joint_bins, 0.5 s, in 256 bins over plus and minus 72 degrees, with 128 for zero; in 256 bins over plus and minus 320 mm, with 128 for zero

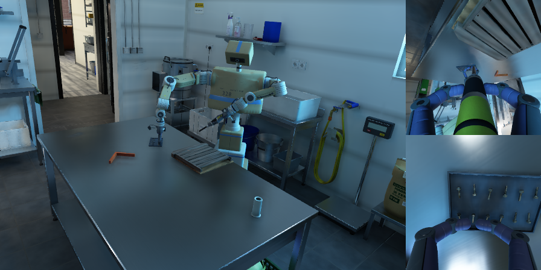R joints 88 48 -124 65 -55 12 -85, 416 -486 5, 0 0 -100, -96 -27 0, 6, tips 0 -12 130, 0 11 130. L joints 101 9 -111 92 -20 6 5, 407 -114 217, 7 -75 -66, 100 9 0, 25, tips 0 22 130, 0 -19 130. Torso joints 492. Base. Camera 2334 156 894, -92 -16 -37, -20 98 7

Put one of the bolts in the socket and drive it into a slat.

128 128 128 128 128 128 128 13 128 128 128 128 128 128 125 115 130 118 127 125 131 20 128 128 128 128 128 128 128 128 128 128
